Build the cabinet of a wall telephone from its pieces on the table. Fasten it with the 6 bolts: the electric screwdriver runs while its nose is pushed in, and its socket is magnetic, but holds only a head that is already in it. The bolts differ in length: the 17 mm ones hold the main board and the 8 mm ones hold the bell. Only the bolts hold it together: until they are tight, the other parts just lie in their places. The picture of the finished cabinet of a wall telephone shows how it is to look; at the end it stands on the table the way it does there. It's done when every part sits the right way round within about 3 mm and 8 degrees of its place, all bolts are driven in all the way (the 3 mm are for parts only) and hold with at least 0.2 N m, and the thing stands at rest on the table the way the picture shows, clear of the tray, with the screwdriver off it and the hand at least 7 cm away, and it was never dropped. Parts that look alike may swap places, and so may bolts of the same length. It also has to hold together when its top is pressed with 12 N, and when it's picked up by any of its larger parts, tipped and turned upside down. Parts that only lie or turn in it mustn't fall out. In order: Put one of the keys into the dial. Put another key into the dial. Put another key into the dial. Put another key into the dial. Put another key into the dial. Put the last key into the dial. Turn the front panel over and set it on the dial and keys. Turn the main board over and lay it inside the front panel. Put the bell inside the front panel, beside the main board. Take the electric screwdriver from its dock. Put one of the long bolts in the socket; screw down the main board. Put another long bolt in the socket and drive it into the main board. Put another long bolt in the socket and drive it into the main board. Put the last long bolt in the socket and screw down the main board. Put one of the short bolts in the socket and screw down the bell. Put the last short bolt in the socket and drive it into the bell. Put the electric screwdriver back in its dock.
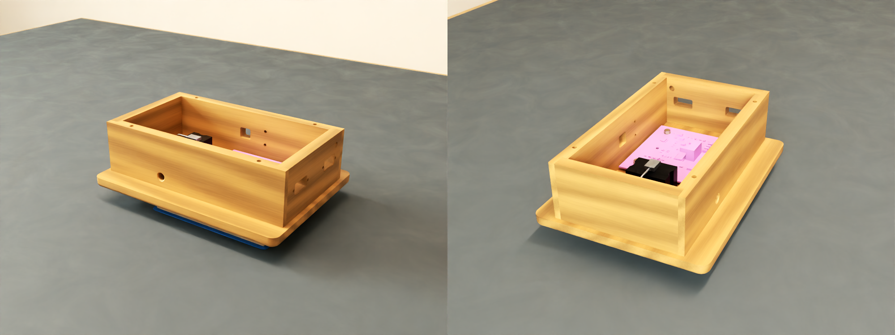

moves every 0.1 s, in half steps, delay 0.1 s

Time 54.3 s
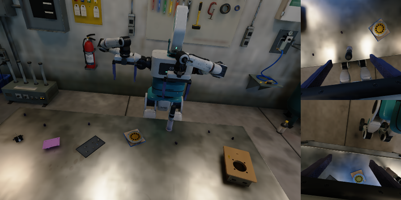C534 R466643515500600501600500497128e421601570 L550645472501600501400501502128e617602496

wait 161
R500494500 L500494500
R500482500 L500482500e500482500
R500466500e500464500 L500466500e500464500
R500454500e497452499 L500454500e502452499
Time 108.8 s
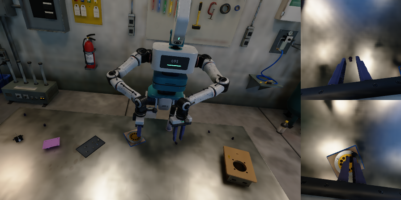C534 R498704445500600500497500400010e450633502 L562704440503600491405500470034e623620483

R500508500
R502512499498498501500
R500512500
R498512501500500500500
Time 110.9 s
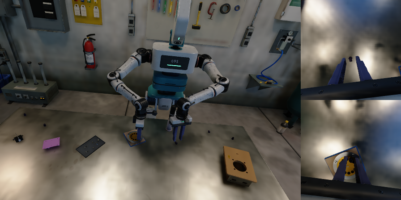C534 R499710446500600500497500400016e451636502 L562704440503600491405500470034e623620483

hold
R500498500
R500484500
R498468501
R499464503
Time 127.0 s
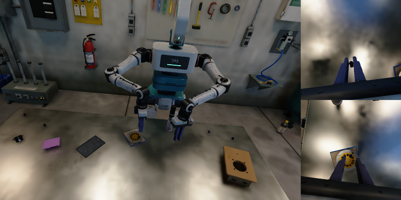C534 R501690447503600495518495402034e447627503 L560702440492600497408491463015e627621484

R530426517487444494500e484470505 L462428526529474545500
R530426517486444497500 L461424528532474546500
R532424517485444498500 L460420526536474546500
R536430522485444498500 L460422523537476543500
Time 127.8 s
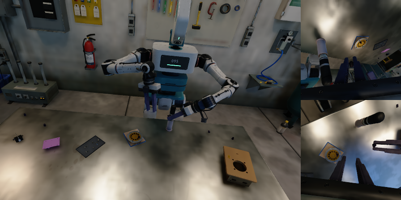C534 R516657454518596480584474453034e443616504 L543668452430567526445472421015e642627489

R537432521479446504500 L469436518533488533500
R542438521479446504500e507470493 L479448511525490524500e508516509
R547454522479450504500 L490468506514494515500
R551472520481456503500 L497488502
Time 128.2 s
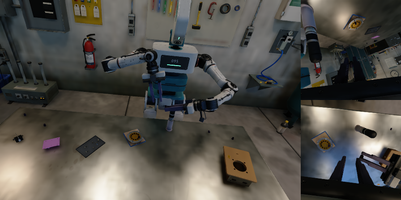C534 R526641459526593473596473500034e445609502 L536652456413539531460482410015e644633491

R541498509488472503500
R526520495494488502500
R511522495
R503510498
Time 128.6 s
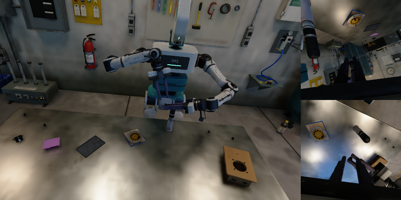C534 R533642461529591470595476520034e447610500 L536652456412537531461482410015e644633492

hold
hold
hold
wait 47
R501504497500500500488
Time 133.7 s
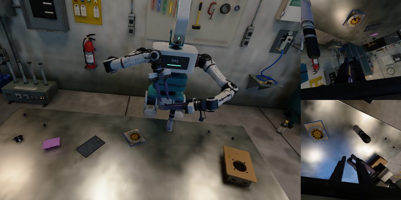C534 R533642461530591470595476519034e447611500 L536652456413538531461482410015e644633492

R503516493500502500500
R505526490
R507528488
R507522493
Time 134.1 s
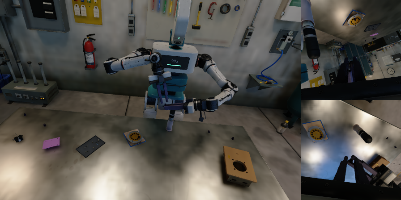C534 R534647459529591470595476519022e448613500 L536652456413538531461482410015e644633492

R504512495
R502506499
hold
R500500500
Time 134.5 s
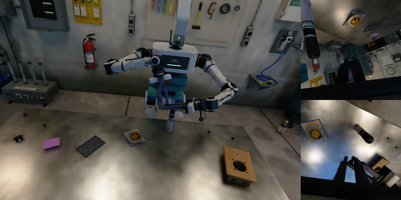C534 R535649458529591470595476519022e448614500 L536652456413538531461482410015e644633492

R499500498500500500478
hold
R500500500
hold
hold
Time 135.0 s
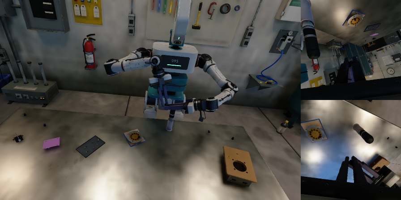C534 R535649458530591470595475519010e448614500 L536652456413537531461482410015e644633491

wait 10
L502502499500500500515
L500502500500500500513
hold
hold
L502500499
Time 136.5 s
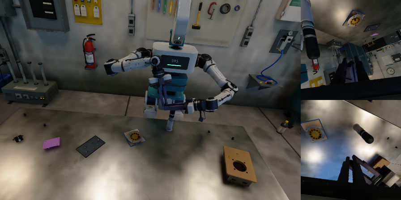C534 R535649458529591470595475519010e448614500 L536652456413538531461482410028e644633492

L514494496
L528488492
L531484490
L527486490
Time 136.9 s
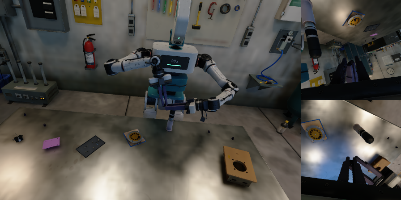C534 R535649458529591470595476519010e448614500 L540650454412538531461482410028e646632492

L516490495
hold
hold
hold
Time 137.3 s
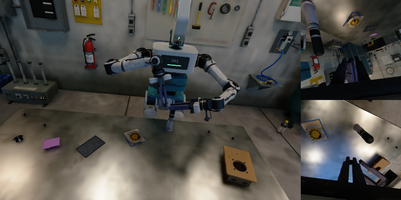C534 R535649458529591470595476519010e448614500 L542649453413538531461482410028e647631492

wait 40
R496506498501502502500 L507500500499500498506
R482526495507510503500 L528500499495502496500
R466548491512518504500 L552508500487508491500
R452566488516526506500 L574532512473514484500
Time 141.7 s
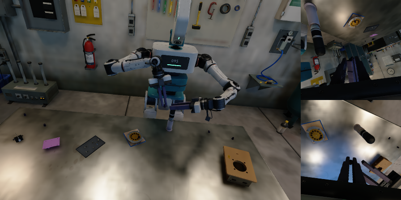C534 R533651457527592471596476515010e448615500 L545649453413539531460481410034e648631493

R444578486517532508500 L586554523462520477500e553478528
R436584486520534509500 L593564523457522473500
R434586485520534509500 L594564521456524471500
R435586487520534509500 L591564523458524472500
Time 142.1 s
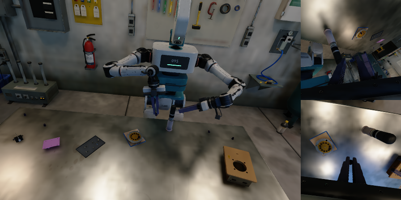C534 R521668455517596479598481490010e445620503 L563659457425560528445466423034e658627498

R438584488521534510500 L590562526458526472500
R440584488521534510500e503520501 L594560525462528470500
R448584488518532510500 L597556526465530470500e544484543
R456578488514528507500 L597556526468532468500
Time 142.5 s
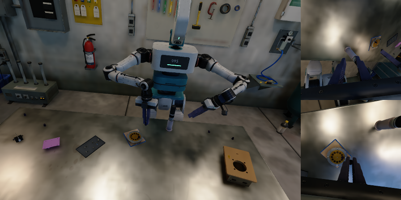C534 R507687452506599492593491463010e445626504 L583672462444581518424460448034e669625507

R467570490510522505500 L594556525470532467500
R483558496505512504500 L592558525473534465500
R496540500 L591556523475534464500
R499518503 L591554520475534464500
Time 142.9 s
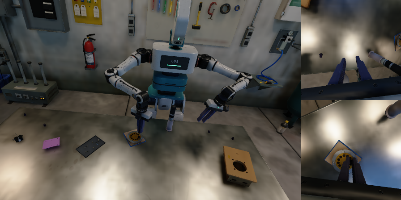C534 R500702450501600500585499448010e447631504 L604685467469595507407471478034e678623517

R498504501 L588554519476534466500
L576554515481530470500
L558554508485524476500
L531546504491512487500
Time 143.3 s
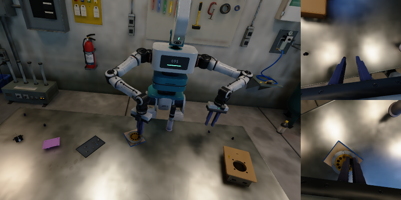C534 R500705450501600500585499448010e447633504 L624698471496600493400496508034e683623527

L510534501497504495500
L502518499
hold
L500500500
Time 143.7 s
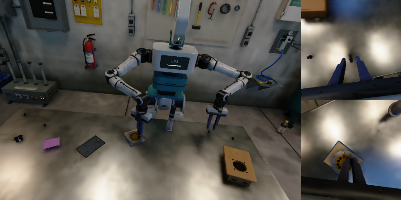C534 R500705450501600500585499448010e447632504 L627704471499600490401500512034e683624528

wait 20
R499502503
R498506504503500501500
R498510501
R499512498500500500500
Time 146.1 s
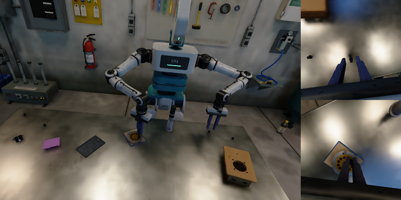C534 R500705451501600501585500448010e447633504 L627704471499600490401500512034e683624527

R501510497
R501508497
R501506497
hold
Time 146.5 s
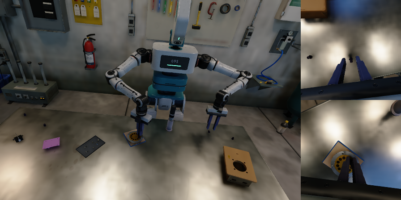C534 R500708450501600501585500448010e447634504 L627704471499600490401500512034e683624527

R500504500
R500506500
R500508500
R500508500
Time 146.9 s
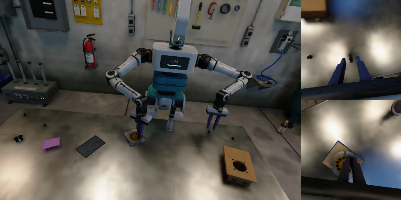C534 R500708450501600500585500448010e448634504 L627704472499600490401500512034e683624527

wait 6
R500506500
R498504501
R499502503
R498502504
hold
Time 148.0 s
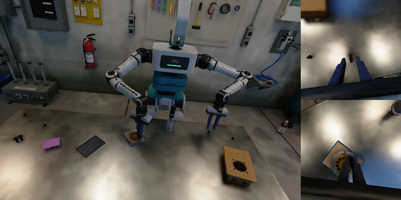C534 R500708450501600500585499448010e447634504 L627704471499600490401500512034e683624527

R496502500
R494502499
R493504497
R495504496
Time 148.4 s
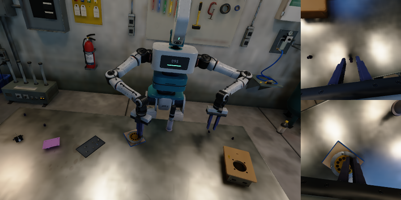C534 R500708450501600500586499448010e447634504 L627704472499600490401500512034e683624527

hold
R497504495
R498502494
R500502496
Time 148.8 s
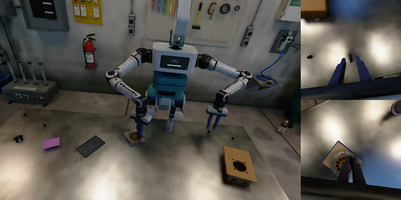C534 R500708450501600501586499448010e448634504 L627704472499600490401500512034e683624527

R501502497
R502502499
R499502503
R498502504
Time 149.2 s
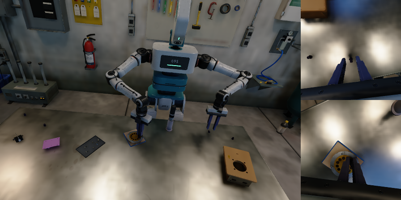C534 R500708450501600501585500448010e448634504 L627704472499600490401500512034e683624527

R498500504
R497502502
R496502498
R498506497
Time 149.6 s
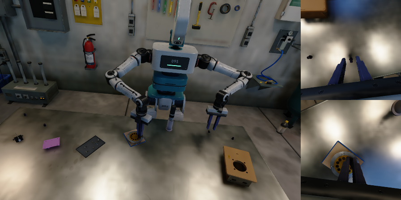C534 R500708450501600500586499448010e447634504 L627704471499600490401500512034e683624527

R498508497
R498508497
hold
hold
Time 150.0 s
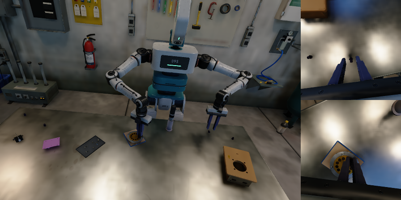C534 R500709450501600501586500448010e448635504 L627704472499600490401500512034e683624527

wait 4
R498502497
R499500498500500500515
R499500498500500500505
hold
hold
hold
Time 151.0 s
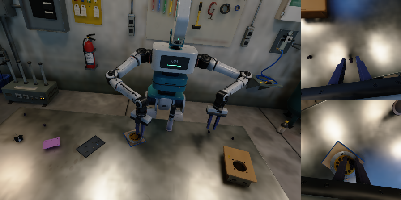C534 R500709450501600501586500448025e448635504 L627704471499600490401500512034e683624527

hold
R500494500
R502478499
R502464499
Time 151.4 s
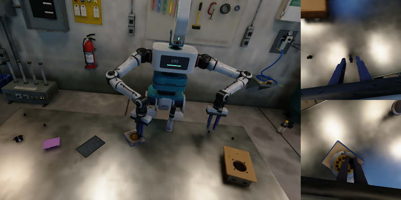C534 R500708450501600501586500448015e448635504 L627704471499600490401500512034e683624527

R500462500
R497470499e496480498
R497486499
hold
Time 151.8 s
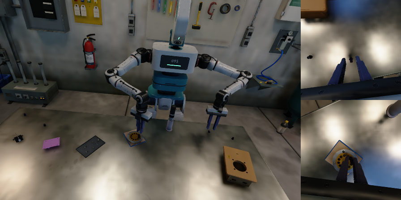C534 R500701450501600501586499448015e447631504 L627704471499600490401500512034e683624527

hold
R500500500
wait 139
L500504500500500500493
L503518501500498500500
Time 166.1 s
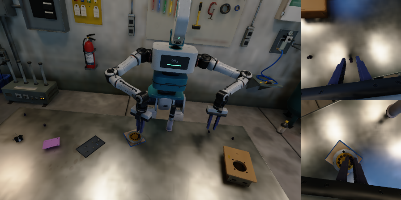C534 R500701450501600501586500448015e447631504 L627704471499600490401500512034e683624527

L503532501500496500500
L500534500500496500500
L499530498
L499524498
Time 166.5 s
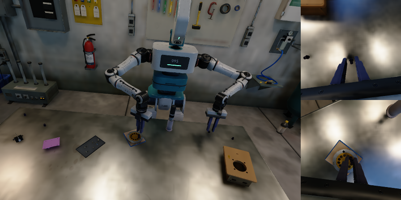C534 R500701450501600501586500448015e447631504 L627710472500600491401500510027e683626527

L502520499
L500512500
hold
hold
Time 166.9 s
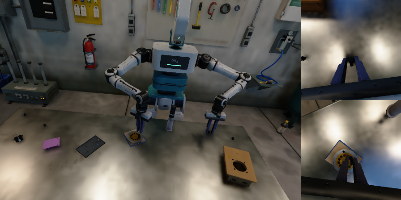C534 R500701450501600501586500448015e447631504 L627714471500600491400501510027e682627526

L500500500500498500473
hold
hold
hold
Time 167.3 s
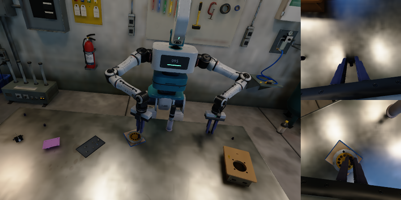C534 R500701450501600501586500448015e447631504 L627714471500600491400501509017e682627526

hold
hold
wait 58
L499488498
L497470499
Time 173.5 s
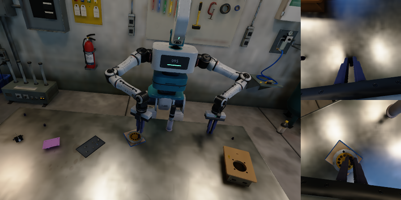C534 R500701450501600501586500448015e447631504 L627714471500600491400501509015e682627526

R501486502498500501519 L484452501506496506500e500482493
R506462506497498499500 L463440502515488512500
R516440511495496496500 L444434502522480517500
R529426519493492493500 L429434505529476519500
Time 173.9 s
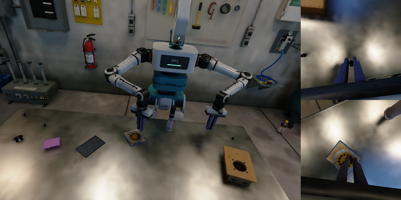C534 R501696451501600499586498449015e446629504 L622703471494600497400494503015e682624525

R538414523492490491500 L422434505531476523500
R541408524490490492500 L418434505530476524500
R545408526490488492500 L418434505530476521500e469494456
R547414532490488492500 L419434504532476520500
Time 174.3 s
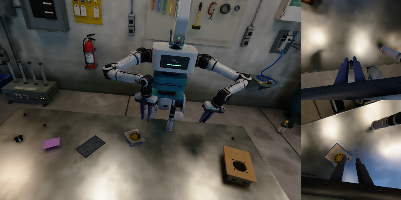C534 R509676456508599492589489456034e444624504 L605688473477596517404480481015e676624515

R548416534490488492500e503466493 L421436503532476520500
R551414531489490490500 L425434505532478520500
R553412528489490490500 L427430504533478519500
R555416527490488492500 L426428502536480515500
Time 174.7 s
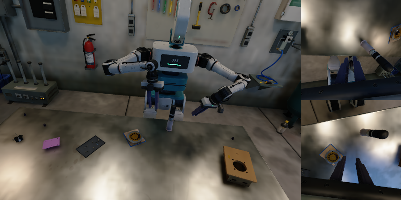C534 R520657463515598484592480465034e444616503 L588673474459585534412474459015e668623506

R558416527488488493500 L425428501537482514500
R557420530488490493500 L426430500537482514500
R558422532489490490500e530456483 L427428501539482513500
R559424533489488490500 L429426500539484513500e459498469
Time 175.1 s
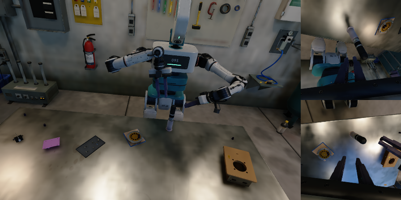C534 R534637470523594476593471476034e452606497 L569655474444565551423482438015e656623496

R562434534488488493500 L430430498536484512500
R563452531490490495500 L435438494534484512500
R553480520492494495500 L444450493528488511500
R534514505495496496500 L456464497521490508500
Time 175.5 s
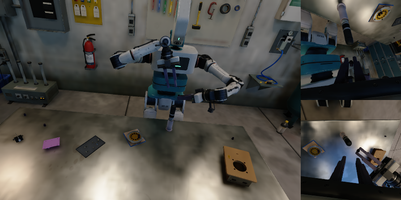C534 R547626476528591470593466485034e461599493 L555642473434546559431494428015e647623491

R514524496 L469476501514494503500
R505514497
L497498499501500502500
hold
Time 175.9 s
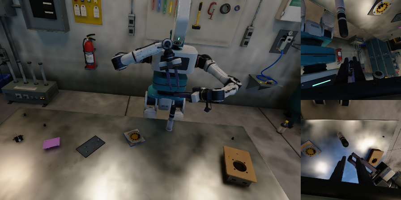C534 R549630475530591469593465486034e462601493 L551639473432542560433498426015e645623490

hold
hold
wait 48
R502508499500500500488
R504520495
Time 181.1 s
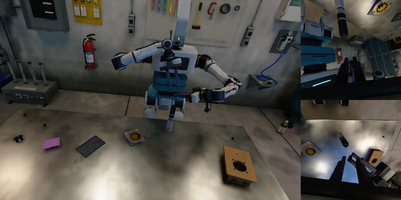C534 R549630475530591470593465486034e462601493 L551639473432541560433497426015e645624490

R506526494
R508522495
R508516495
R504508495
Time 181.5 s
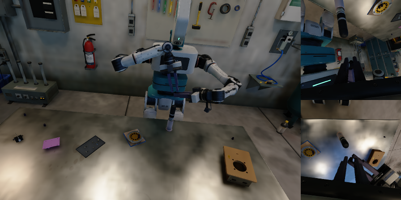C534 R550634474530591470593465486022e462604492 L551639473432541560433497426015e645624490

hold
R500500500
R500500500500500500478
hold
hold
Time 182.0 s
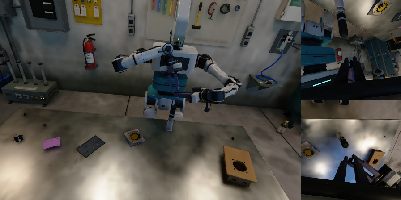C534 R551635474530591470593465486022e462604492 L551639473432541560433497426015e645624490

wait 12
L498502501500500500515
L498502501500500500513
hold
L500502500
